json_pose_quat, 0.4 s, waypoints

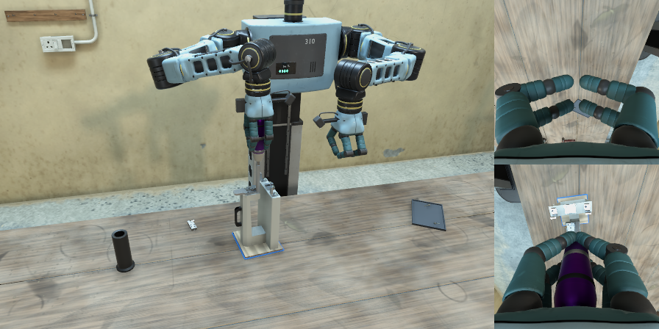R 491 -227 317, 0 2 -100, 100 0 0, 0, tips 20 -7 130, 19 5 131, -19 9 129, -19 -9 129. L 520 -1 268, 0 2 -100, -100 -1 0, 6, tips 19 11 109, 19 -11 109, -19 -11 109, -19 11 109. Base. Camera 1327 -441 709, -87 19 -46, 22 98 0
{"right": {"position": [0.491, -0.227, 0.317], "rotation": [0.006, -0.708, -0.706, -0.009], "gripper": 0.000, "thumb": [0.020, -0.007, 0.130], "index": [0.019, 0.005, 0.131], "middle": [-0.019, 0.009, 0.129], "ring": [-0.019, -0.009, 0.129]}, "left": {"position": [0.520, -0.001, 0.268], "rotation": [0.009, -0.712, 0.702, 0.008], "gripper": 0.006, "thumb": [0.019, 0.011, 0.109], "index": [0.019, -0.011, 0.109], "middle": [-0.019, -0.011, 0.109], "ring": [-0.019, 0.011, 0.109]}, "base": [0.000, 0.000, 0.000]}

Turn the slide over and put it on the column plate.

{"right": {"position": [0.491, -0.227, 0.352], "rotation": [0.005, -0.708, -0.706, -0.008], "thumb": [0.019, 0.001, 0.126], "index": [0.019, -0.010, 0.123], "middle": [-0.019, -0.002, 0.124], "ring": [-0.019, 0.003, 0.124]}, "left": {"position": [0.519, -0.001, 0.268], "index": [0.019, -0.010, 0.109], "ring": [-0.019, 0.010, 0.109]}}
